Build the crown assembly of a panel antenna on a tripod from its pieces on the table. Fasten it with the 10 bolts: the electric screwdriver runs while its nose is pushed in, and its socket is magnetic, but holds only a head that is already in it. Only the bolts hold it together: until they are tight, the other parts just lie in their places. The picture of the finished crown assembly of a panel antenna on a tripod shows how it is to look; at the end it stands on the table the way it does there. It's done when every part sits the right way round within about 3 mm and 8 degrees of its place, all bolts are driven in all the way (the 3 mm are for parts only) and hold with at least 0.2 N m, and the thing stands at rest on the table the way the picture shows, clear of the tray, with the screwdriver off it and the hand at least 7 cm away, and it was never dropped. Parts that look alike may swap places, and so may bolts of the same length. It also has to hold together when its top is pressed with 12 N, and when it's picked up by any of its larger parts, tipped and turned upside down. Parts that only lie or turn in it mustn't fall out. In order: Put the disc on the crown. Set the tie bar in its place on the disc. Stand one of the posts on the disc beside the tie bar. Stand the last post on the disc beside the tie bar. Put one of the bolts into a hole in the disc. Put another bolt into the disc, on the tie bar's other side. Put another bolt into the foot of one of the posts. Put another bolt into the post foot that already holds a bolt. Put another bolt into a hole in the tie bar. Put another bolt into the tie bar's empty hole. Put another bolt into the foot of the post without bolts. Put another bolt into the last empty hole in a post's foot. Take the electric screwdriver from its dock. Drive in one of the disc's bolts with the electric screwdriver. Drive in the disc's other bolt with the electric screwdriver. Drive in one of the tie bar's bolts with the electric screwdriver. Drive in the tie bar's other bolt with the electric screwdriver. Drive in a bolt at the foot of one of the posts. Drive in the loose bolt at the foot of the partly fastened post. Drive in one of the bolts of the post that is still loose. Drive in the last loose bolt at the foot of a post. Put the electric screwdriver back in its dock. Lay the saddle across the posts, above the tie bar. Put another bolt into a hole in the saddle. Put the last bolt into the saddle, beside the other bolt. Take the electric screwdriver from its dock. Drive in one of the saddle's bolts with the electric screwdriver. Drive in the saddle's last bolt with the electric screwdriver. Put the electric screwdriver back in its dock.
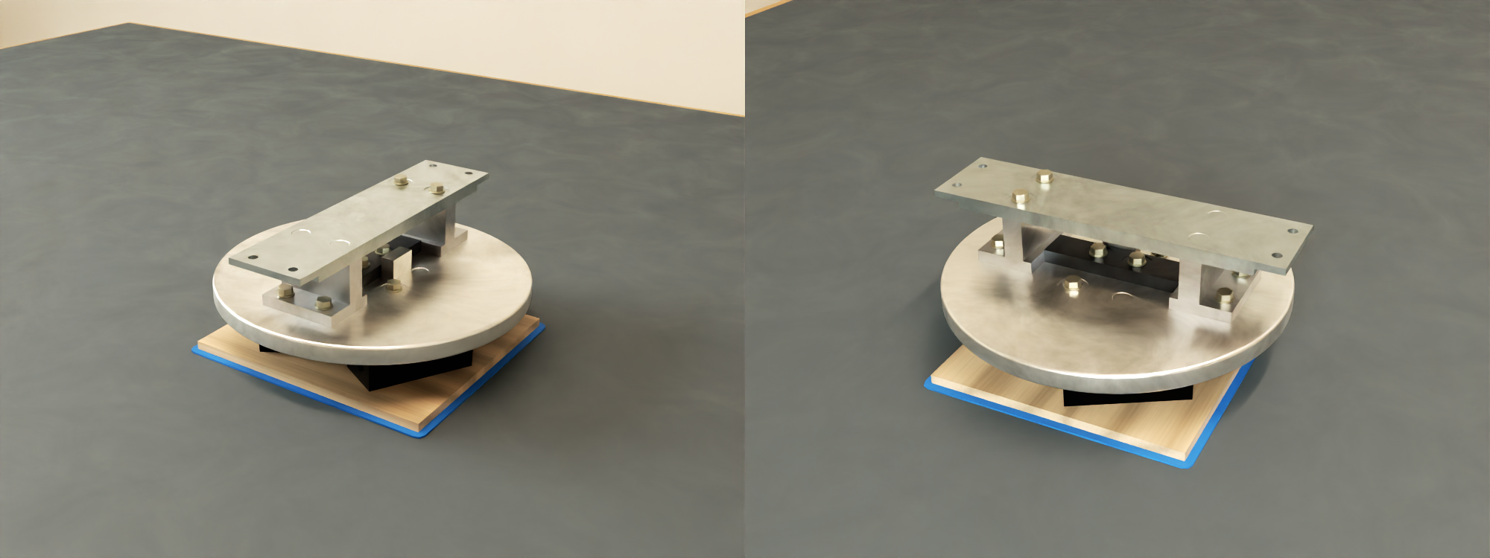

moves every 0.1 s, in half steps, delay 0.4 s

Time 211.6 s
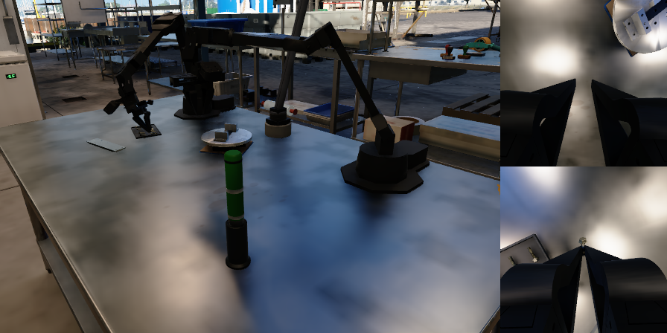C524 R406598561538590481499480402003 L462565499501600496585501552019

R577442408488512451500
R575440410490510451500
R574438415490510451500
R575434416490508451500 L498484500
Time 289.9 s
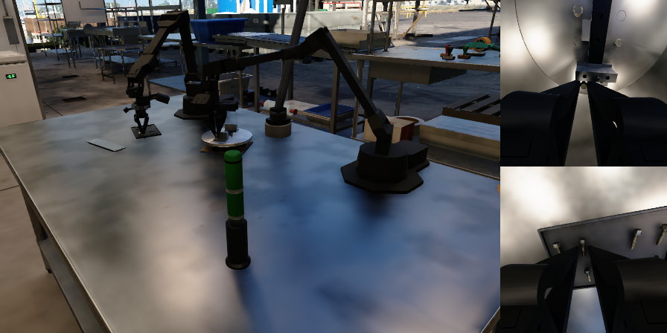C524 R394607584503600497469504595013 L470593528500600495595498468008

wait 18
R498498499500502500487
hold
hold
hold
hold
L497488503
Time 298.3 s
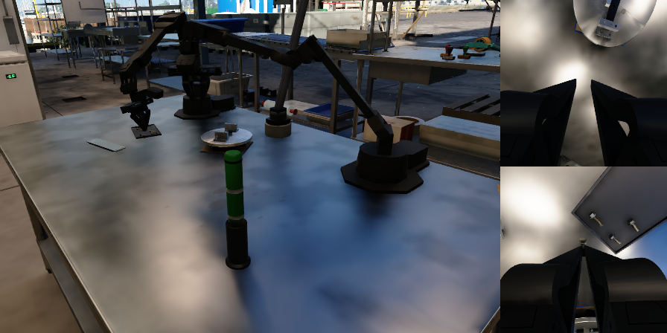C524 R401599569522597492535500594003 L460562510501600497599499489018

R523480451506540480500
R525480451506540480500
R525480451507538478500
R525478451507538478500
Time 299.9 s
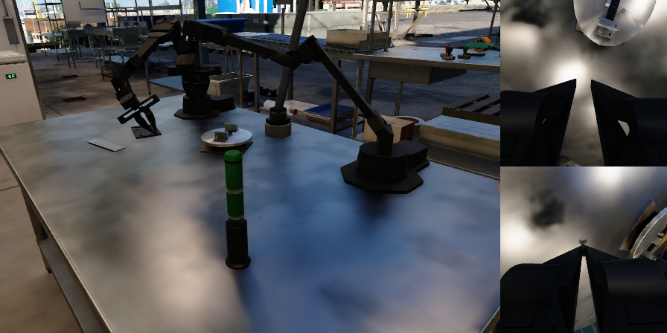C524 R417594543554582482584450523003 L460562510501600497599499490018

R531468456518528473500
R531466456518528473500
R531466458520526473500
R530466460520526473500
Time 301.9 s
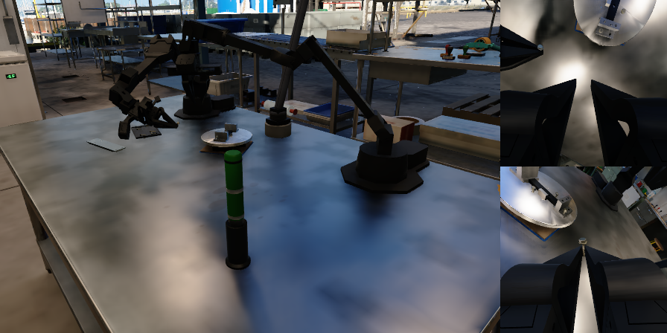C524 R440579518588541478511436424003 L460562510501600497599499490018

R527458483530504470500
R525458484530502472500
R527458485530500472500
R532460486531498474500
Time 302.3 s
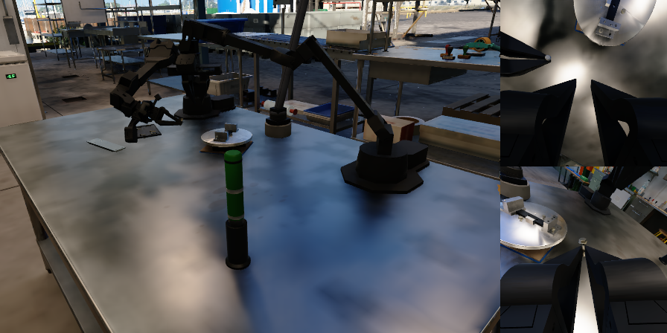C524 R444576515593531481497454411003 L460562510501600497599499490018

R544462485529498475500
R553462488522498478500
R558458492
R549456497
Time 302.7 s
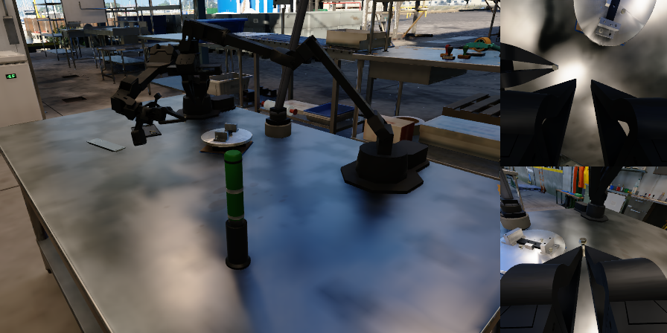C524 R447572513597519483489475404003 L460562510501600497599499490018

R532462497
R514460499
R502458500492502500500
hold
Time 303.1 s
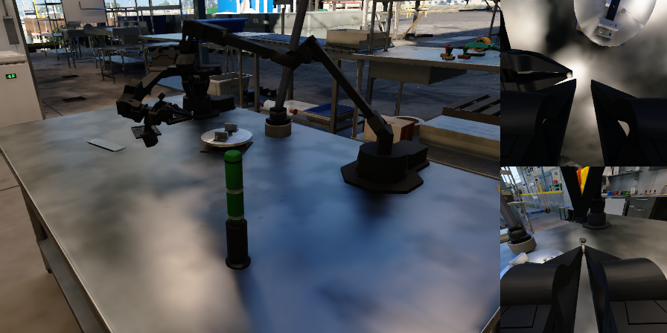C524 R454569511599510487487493401003 L460562510501600497599499490018

hold
hold
hold
hold
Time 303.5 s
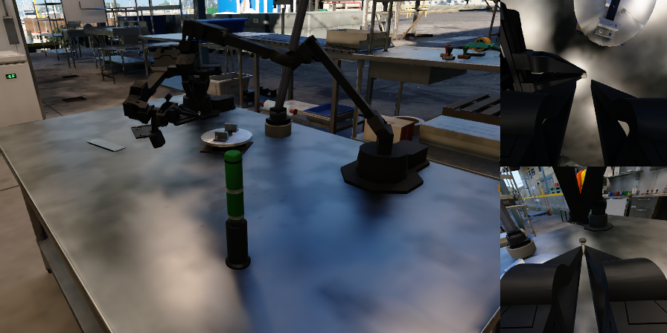C524 R458570511599509487488495401003 L460562510501600497599499490018

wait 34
L500480502501500506500
L502480501502500510500
L502488501
L503490503
L503486503
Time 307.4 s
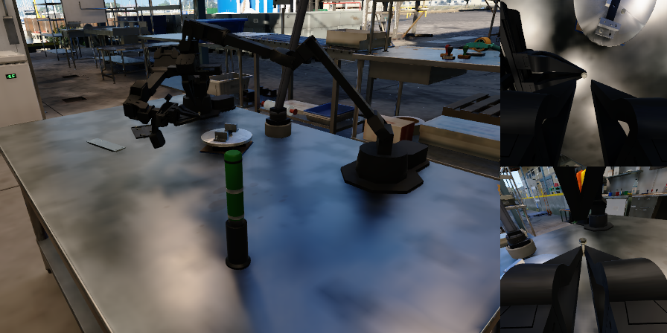C524 R458570511599509487488495401003 L460562510501600497599499490018

L503488503
L503480503
hold
hold
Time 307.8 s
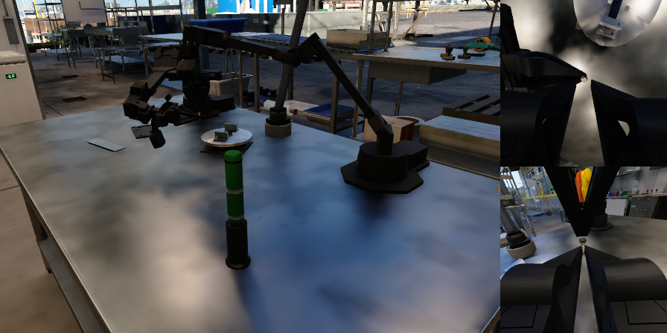C524 R458570511599509487488495401003 L460567510501600497599499490018

hold
hold
hold
hold
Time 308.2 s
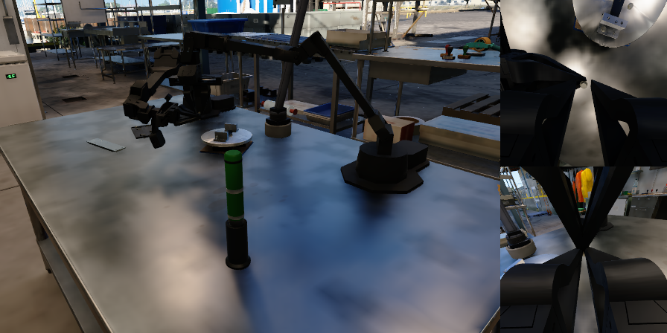C524 R458570511599509487488495401003 L460570510501600497599499490018

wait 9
L500460502502502510482
hold
hold
hold
L501460504502500510500
hold
hold
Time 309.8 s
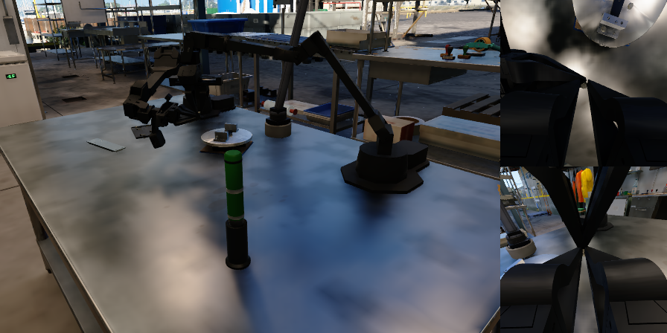C524 R458570511599509487488495401003 L460570510501600496599499489009

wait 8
R498458500490502500514
R498458500490502500513
hold
hold
R496456499492500500500
R482468500494500499500 L499462502501500506500
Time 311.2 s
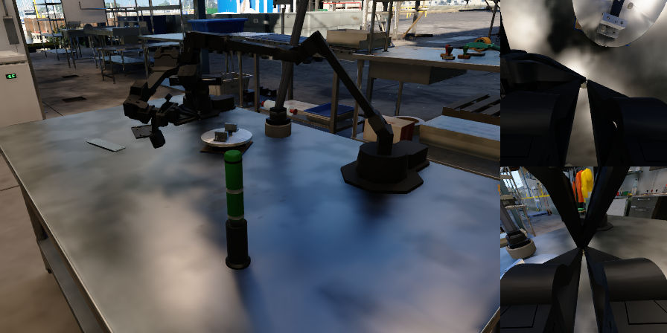C524 R458570511599509487488495401007 L460570511500600496599499489008

R464478504492500502500 L502462508501502504500
R442478508483500508500 L512468524501508506500
R429476511473502515500 L525490545502516508500
R432478510464504521500 L542518564502522508500
R447482509457504525500 L556526573502526510500
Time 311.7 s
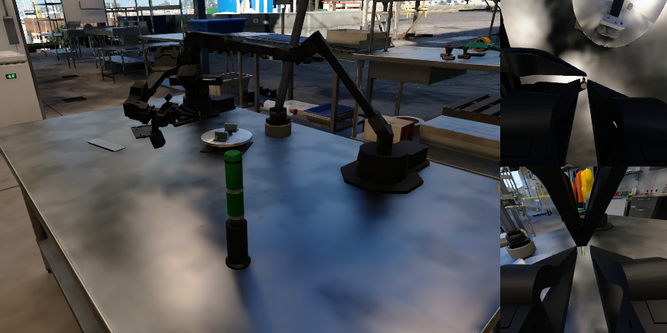C524 R458570511599509487488495401016 L460569511500600496599499489008

R461478509453504528500 L561534566502526510500
R470476511454502530500 L560540554502524510500
R470476513454500531500 L545532535504516509500
R467478516454498531503 L530526522504510507500
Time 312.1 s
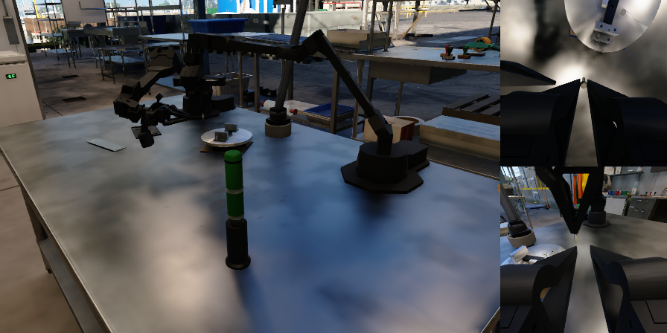C524 R449571512598514486488485402016 L463572515501600496599498483008

R465480517454496533500 L516526508501506506500
R463480517456496533500 L507528504500504502500
R463480519456494533496 L503514503
R464480521456492533500 L500504502
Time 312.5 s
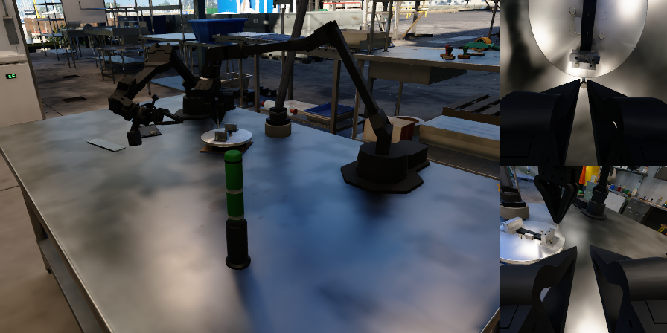C524 R443575514595524481491462408016 L473583525500600496595499470008

R462482523458490532500
R462482523459490534500 L499496502
R463482525459488534500
R463482525459486534500
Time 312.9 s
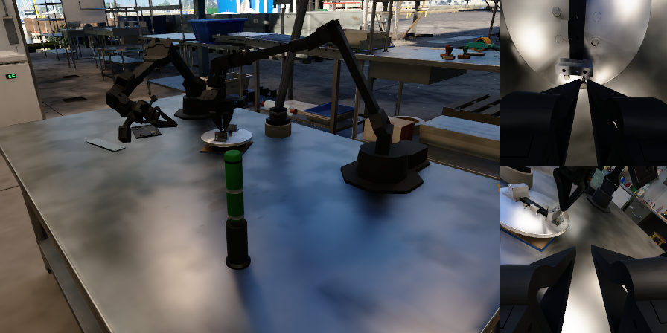C524 R438578517591535477503442419018 L475589526500600496595499468008

R463482527461484534500
R463484527463484534503
R464484529463482534500
R464484529463482535496
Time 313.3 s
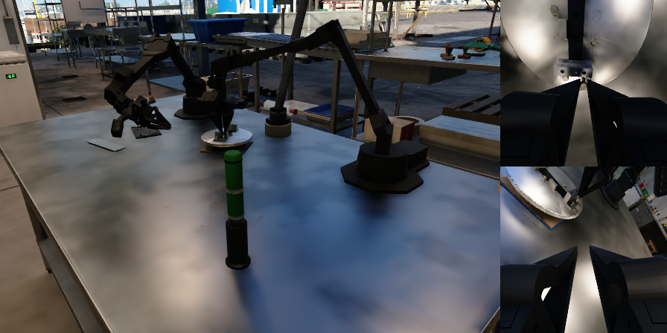C524 R432581521585546475519428433015 L475590526500600496595499468008

R462484532463480535500
R463484534465478535500
R463484535467476535500
R463484535467476535500
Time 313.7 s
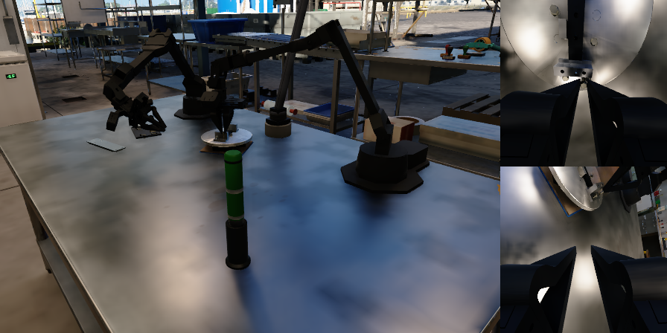C524 R427584526579555474538422450018 L475590526500600496595499468008

R465484535469476534500
R466486537469474534500
R466486537471472534500
R464486539471470534503
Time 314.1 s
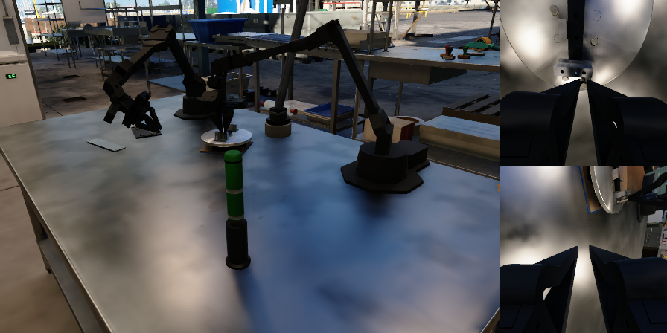C524 R422587532572565474558424470014 L475590526500600496595499468008

R464486539473470533500
R464486539473470533496
R466486539475468533500
R467488541474468531500
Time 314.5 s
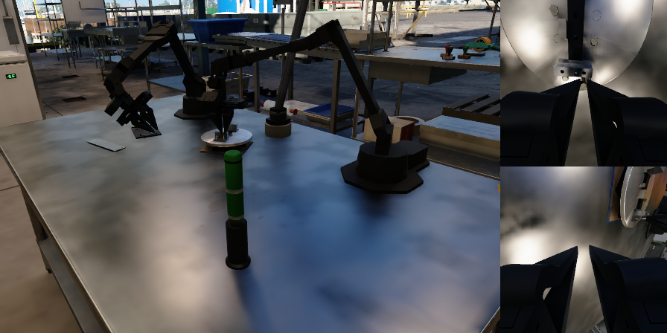C524 R417589538564573475573432492014 L475590526500600496595499468008

R467488543476466530500
R465488543478466530500
R467488543479466532500
R469488542481464531500
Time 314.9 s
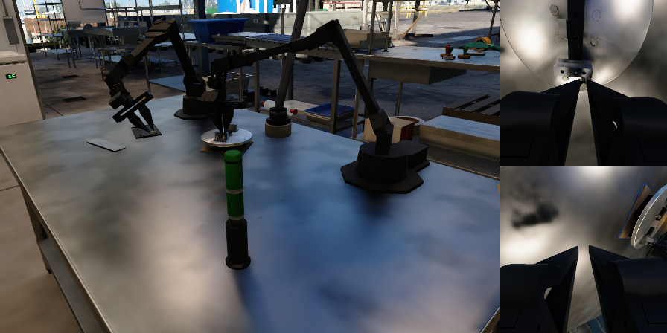C524 R412592545556579477583446514013 L475590526500600496595499468008

R469486542481464531500
R469486542482462529500
R469486544482462529500
R471488544484462528500
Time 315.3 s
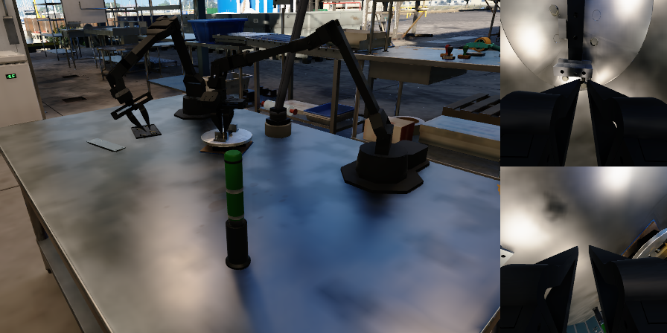C524 R407594552548585479584461537013 L475590526500600496595499468008

R471488544486462528500
R471490544486462526500
R474490545488460526500
R474490545488460526500
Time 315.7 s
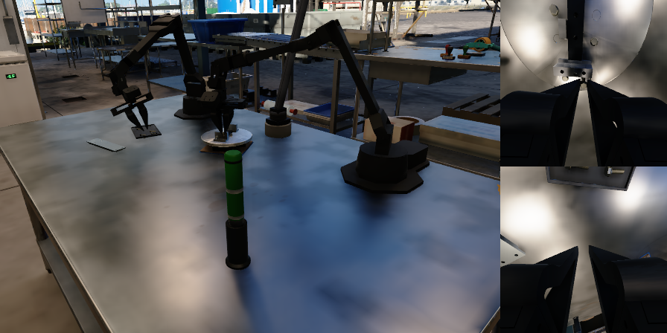C524 R403595560540590482578477558013 L475590526500600496595499468008

R476490545490458525500
R476490545490458525500
R476490545491458525500
R476488547491458525500
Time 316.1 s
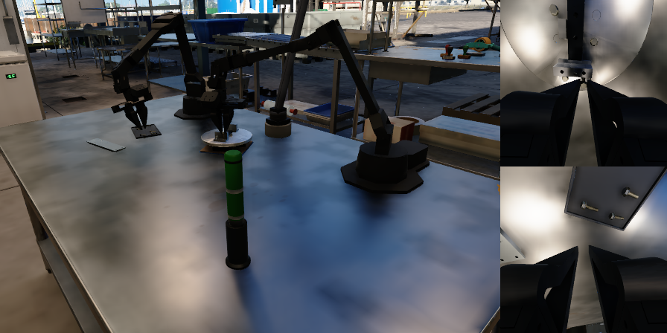C524 R399597568532594485564490576013 L475590526500600496595499468008

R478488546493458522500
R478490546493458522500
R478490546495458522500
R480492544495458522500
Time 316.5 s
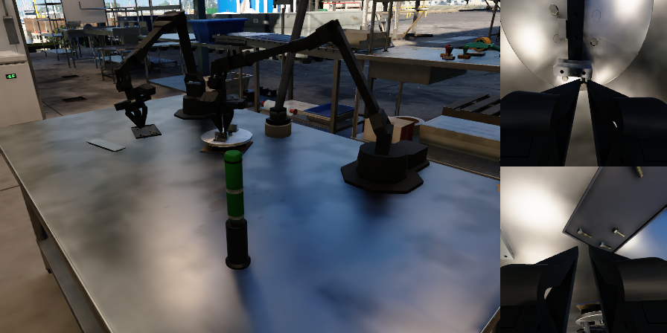C524 R396598575524596488544500590013 L475590526500600496595499468008

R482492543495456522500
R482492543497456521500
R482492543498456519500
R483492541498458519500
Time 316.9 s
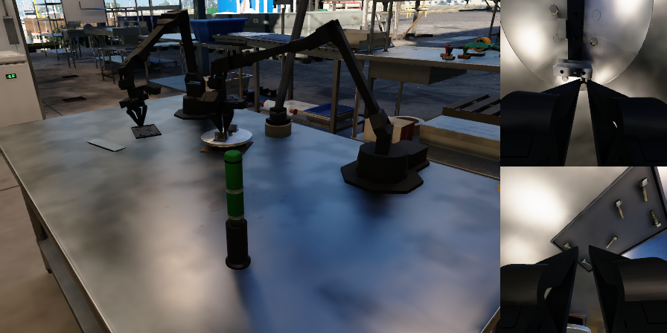C524 R393599583516598492519505598013 L475590526500600495595499468008

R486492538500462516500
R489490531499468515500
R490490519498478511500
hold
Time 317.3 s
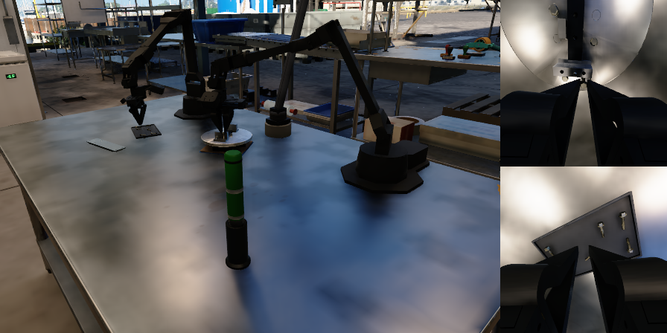C524 R391600591509599495493506600013 L475590526500600495595499468008

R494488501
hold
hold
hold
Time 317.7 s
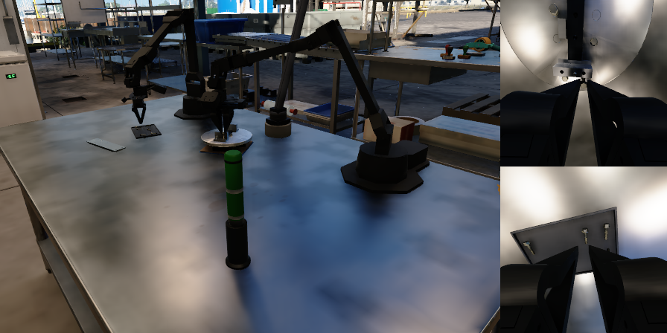C524 R389600597503600497472504596013 L475590526500600495595499468008

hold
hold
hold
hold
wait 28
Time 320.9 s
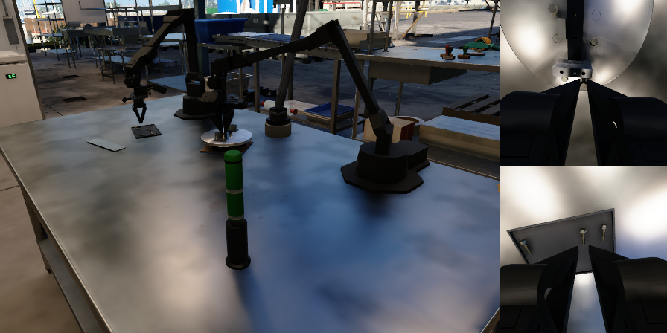C524 R389600597503600497471503596013 L475591526500600495595498468008

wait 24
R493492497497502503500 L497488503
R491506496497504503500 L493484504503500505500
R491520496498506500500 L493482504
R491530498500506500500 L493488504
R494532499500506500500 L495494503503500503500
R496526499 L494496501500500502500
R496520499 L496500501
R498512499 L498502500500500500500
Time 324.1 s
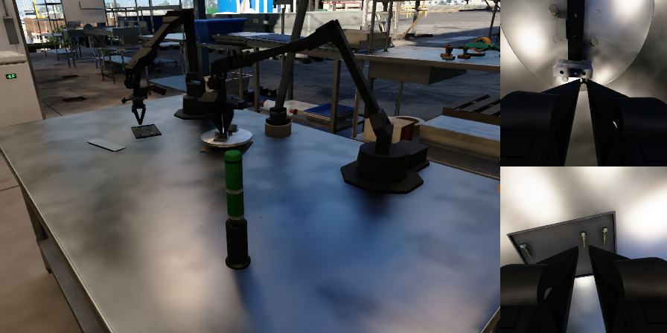C524 R388602597502600497472504596013 L475591526500600496595499468008

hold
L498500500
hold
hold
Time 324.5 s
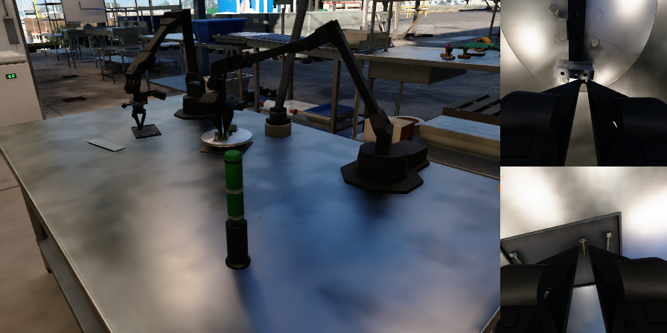C524 R388606597502600497474504596013 L475591526500600496595499468008

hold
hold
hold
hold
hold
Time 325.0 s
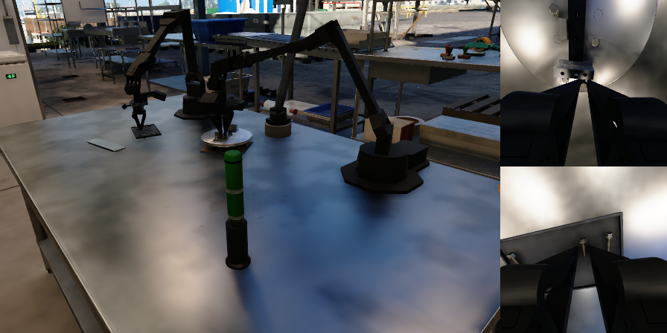C524 R388607597502600497474504596013 L475591526500600496595499468008

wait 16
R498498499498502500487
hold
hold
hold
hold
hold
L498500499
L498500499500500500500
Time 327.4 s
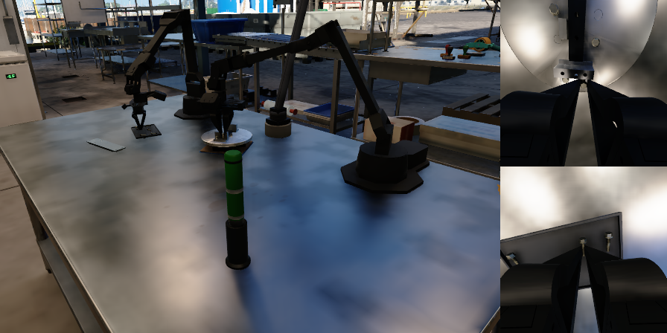C524 R388607597502600497474504597003 L475591526500600496595499468008

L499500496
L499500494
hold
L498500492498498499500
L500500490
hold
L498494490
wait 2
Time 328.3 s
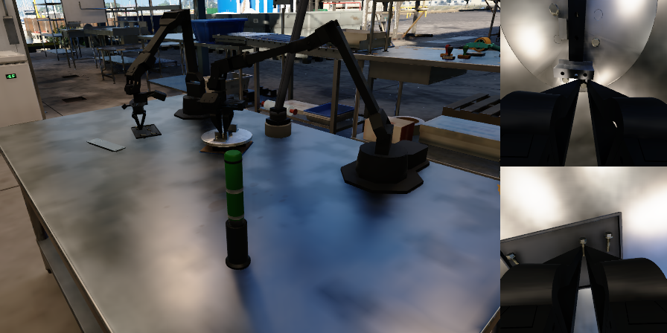C524 R388607597502600497475504597003 L475591526500600496595499468008

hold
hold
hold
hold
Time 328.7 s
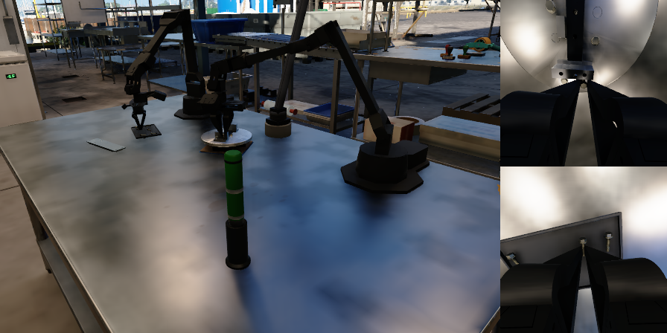C524 R388607597502600497475504597003 L475592526500600495595498468008

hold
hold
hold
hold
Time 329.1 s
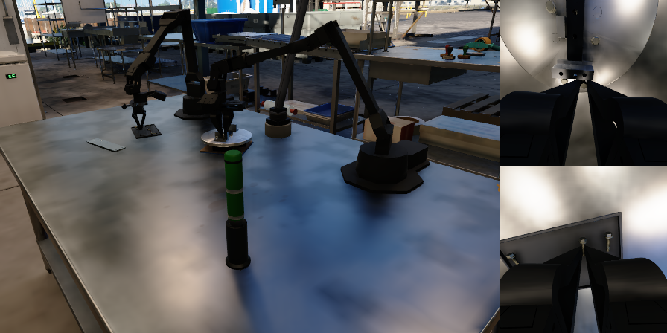C524 R388607597502600497475504597003 L475592526501600495595498468008

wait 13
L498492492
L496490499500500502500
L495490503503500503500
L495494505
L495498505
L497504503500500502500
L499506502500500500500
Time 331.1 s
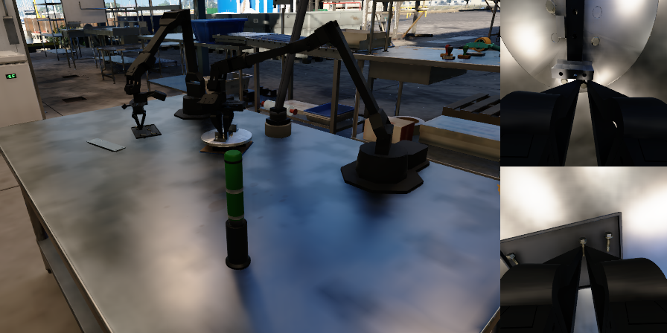C524 R388607597502600497475504597003 L475592526501600495595498468008

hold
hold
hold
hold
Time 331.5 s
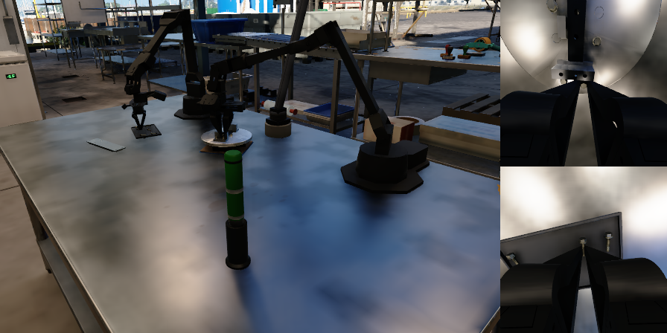C524 R388607597502600497475504597003 L475593526500600495595498468008

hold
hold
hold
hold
